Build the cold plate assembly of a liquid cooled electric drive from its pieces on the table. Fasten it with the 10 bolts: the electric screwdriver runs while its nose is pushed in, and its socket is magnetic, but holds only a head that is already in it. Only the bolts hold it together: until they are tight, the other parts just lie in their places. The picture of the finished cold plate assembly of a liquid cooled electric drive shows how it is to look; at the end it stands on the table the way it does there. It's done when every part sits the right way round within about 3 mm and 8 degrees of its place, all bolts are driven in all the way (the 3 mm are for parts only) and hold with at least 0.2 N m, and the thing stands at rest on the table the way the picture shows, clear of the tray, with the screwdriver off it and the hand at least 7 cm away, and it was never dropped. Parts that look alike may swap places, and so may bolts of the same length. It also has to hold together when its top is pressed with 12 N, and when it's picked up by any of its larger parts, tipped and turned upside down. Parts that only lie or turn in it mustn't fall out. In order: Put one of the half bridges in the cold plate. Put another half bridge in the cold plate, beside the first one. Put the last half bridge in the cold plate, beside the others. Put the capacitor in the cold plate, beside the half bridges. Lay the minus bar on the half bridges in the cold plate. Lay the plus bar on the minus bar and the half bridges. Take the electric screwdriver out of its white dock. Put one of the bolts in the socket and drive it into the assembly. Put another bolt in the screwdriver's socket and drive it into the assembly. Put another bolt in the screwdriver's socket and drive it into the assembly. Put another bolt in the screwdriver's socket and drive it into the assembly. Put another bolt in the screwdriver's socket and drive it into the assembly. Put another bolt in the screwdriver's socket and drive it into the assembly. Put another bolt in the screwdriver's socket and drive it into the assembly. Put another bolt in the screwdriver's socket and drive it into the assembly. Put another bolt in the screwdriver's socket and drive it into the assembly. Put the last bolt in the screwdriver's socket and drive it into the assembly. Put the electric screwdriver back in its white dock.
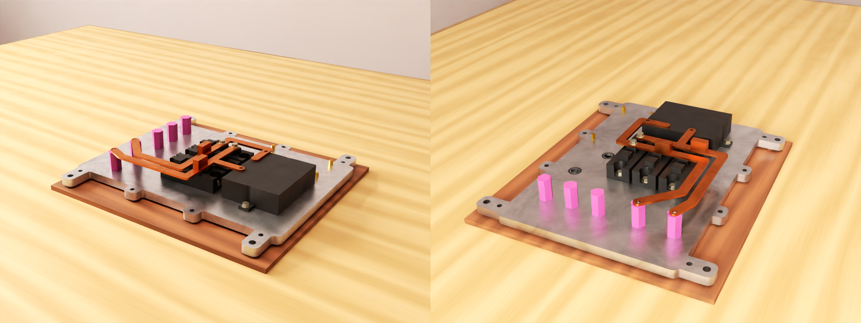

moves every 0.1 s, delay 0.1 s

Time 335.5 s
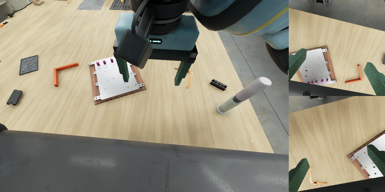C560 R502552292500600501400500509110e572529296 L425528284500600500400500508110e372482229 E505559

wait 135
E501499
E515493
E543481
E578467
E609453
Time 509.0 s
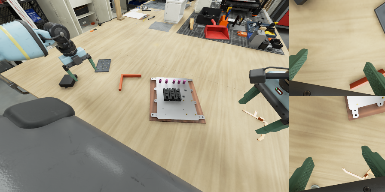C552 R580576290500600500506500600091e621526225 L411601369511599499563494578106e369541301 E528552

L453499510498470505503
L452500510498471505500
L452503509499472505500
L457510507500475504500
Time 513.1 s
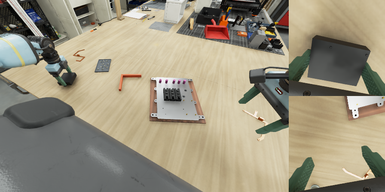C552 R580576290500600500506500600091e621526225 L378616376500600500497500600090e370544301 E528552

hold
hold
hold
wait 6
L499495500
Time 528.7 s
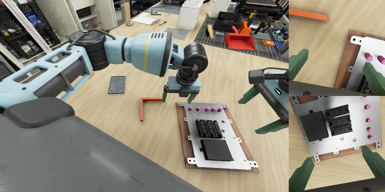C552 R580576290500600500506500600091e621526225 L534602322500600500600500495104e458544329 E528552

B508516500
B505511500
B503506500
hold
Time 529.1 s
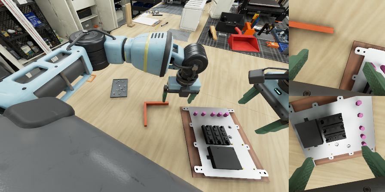C552 R580576290501600500506500600091e621527225 L534602322500600500600500495104e458544329 E528552

hold
hold
hold
hold
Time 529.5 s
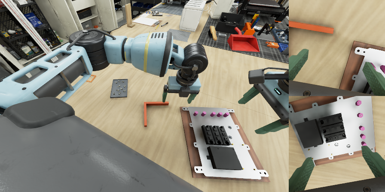C552 R580576290500600500506500600091e621527225 L534602322499600500600501495104e458544329 E528552

hold
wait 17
R501499500 L498500501500501500503
R503494498 L493500504500503500500
R505486496 L485500509500506499490
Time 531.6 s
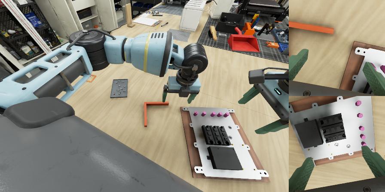C552 R580576290500600500506500600091e621526225 L534602323499600500600501494107e456544330 E528552

R509478495 L474500515500510498500
R514472494 L464500520499513498493
R517466491 L459500522499515498500
R519463489 L457501523500517497494
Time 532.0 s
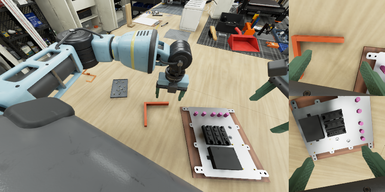C552 R586564287500600500506500600091e622522220 L519602331502600499597497475091e441545332 E528552

R520461490 L456501524500517497500
R520461491e500484488 L454501524500517498495
R518465492 L455500524500517498500
R515472492500500500500 L456499523501517498494
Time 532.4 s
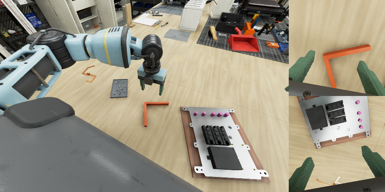C552 R594548283500600500506500600091e622517215 L500603341506600498587494451080e420545331 E528552

R511480494 L456499523501517497500
R507486496 L456499523501517497494
R503494499 L456501524501517498500e465497487
R501499500 L456501525501517498495
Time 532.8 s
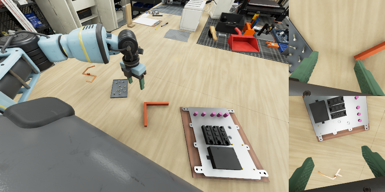C552 R598541281500600500506500600091e622515213 L481602351510599498571491430068e403545326 E528552

L456501525501517497500
L456501524501517497494
R500500500 L456500523502517497500
L456499522502517497495
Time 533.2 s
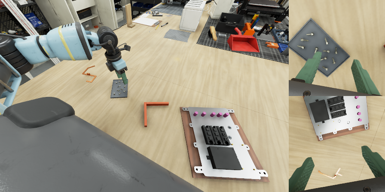C552 R598542281500600500506500600091e622515213 L464603361513599496554490416057e391545320 E528552

L455500523502517497500
L456500524502517497494
L456500524503517497500
L456499522503517497494
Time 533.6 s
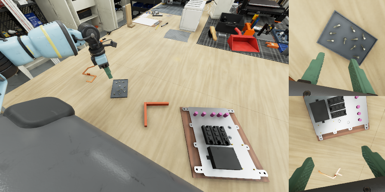C552 R598542281500600500506500600091e622515213 L445603371517598495530490405046e384545315 E528552

L455499523503517497500
L456499523503517497495
L456500523503517497500e501497501
L455501524503516497494
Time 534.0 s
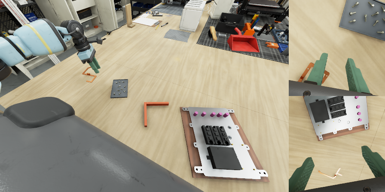C552 R598542281500600500506500600091e622515213 L423602382522597494502494400035e382545314 E528552

L456502525504516498500
L458505523504516498497
L464512520503514498500
L473519516502511498500
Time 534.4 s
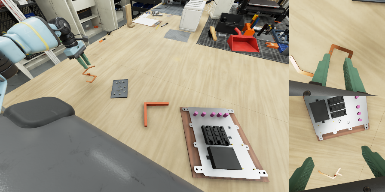C552 R598542281500600500506500600091e622515214 L407604391524597494482498402026e389547318 E528552

L485520509
L495517504501502500500
L500510501501501501500
L500503500
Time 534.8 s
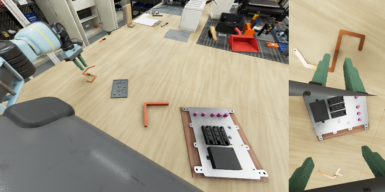C552 R598542281500600500506500600091e622515213 L401612394526596493474500403026e395550322 E528552

hold
hold
hold
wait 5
L501504500
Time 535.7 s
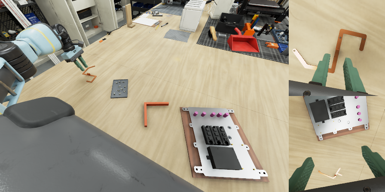C552 R598542281500600500506500600091e622515214 L401612394525597494474500403026e394550321 E528552

L502511499
L504518499
L504521499
L503519500
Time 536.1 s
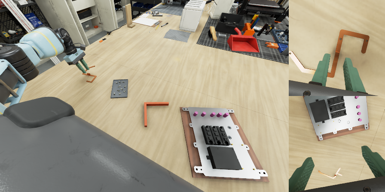C552 R598542281500600500506500600091e622515213 L403619394525597493474500403026e395553322 E528552

L502513500
L501508500
L500505499
L500503499
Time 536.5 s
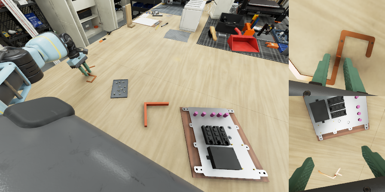C552 R598542281500600500506500600091e622515214 L403623394525597493474500403026e397555322 E528552

L500501500
hold
L500500500500500500474
hold
hold
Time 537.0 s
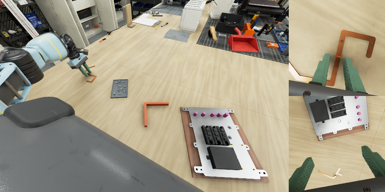C552 R598542281500600500506500600091e622515213 L403623394525597493474500403017e397555322 E528552

hold
hold
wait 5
L500497500
L500491500
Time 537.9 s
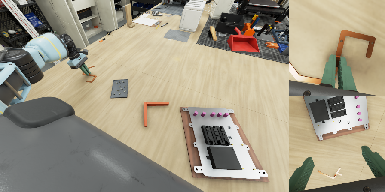C552 R598542281500600500506500600091e622515213 L403622394525597493474500403007e396555322 E528552

L500486500
L499484500
L500488500
L500494500
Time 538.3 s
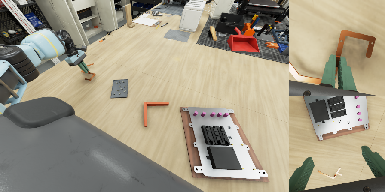C552 R598542281500600500506500600091e622515214 L403617394525597494474500403007e394552321 E528552

hold
hold
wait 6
L500495500
L501487501
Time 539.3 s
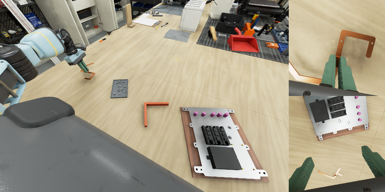C552 R598542281500600500506500600091e622515213 L403615394525597493474500403007e394552321 E528552

L506477497
L515470491
L526474483500499499500
L538483475
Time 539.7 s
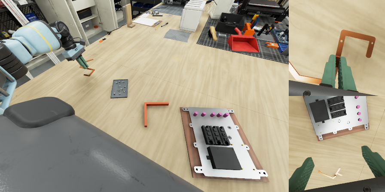C552 R598542281500600500506500600091e622515214 L409605390525597494475501403007e387547317 E528552

L544493472499499499500
L545497473499498500500e488495491
L545499473
L544499473500498499500
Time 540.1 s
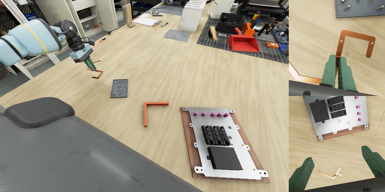C552 R598541281500600500506500600091e622515213 L428602378525597494477500403007e380544312 E528552

L545498473
R500500500 L545498473
L545498473499498500500
L545499472
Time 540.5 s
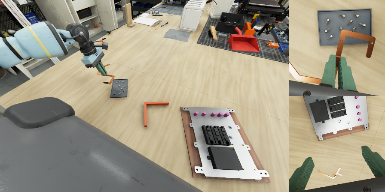C552 R598541281500600500506500600091e622515213 L450601365525597495480500402007e381545312 E528552

L546498473500499499500e511498509
L545497474500499499500
L545496473500498500500
L545498473500498500500
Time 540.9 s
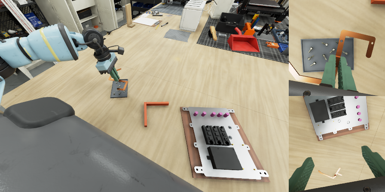C552 R598541281500600500506500600091e622515213 L467601354525597496482500402007e387545317 E528552

L545498473
L545498472500499500500
L545498472500498500500e529499516
L546499472
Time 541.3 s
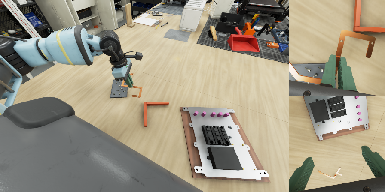C552 R598541281500600500506500600091e622515213 L489600341525597497485501401007e398546324 E528552

L545499472500498499500
L544499470
L543498471500499500500e539499512
L543498472500499500500
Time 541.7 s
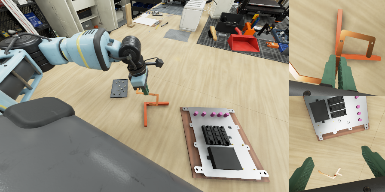C552 R598541281500600500506500600091e622515214 L508600328526597497487501401007e414547330 E528552

L544497473500498500500
L544497473
L545497472500498499500e548498504
L546497472
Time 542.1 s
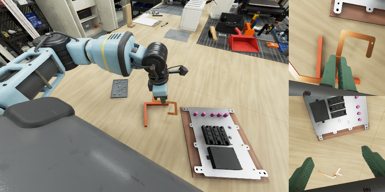C552 R598541281500600500506500600091e622515213 L525599318526597498489500401007e435546332 E528552

L546497472500499500500
L545495473500499500500
L544497473500498499500
L543497474500498499500
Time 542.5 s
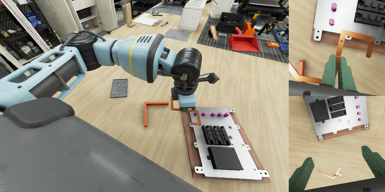C552 R598541281500600500506500600091e622514213 L546597304526597498492500400007e456545330 E528552

L544498474500498500500
L545499473e547496480
L542502474500499499500
L537506477500499499500
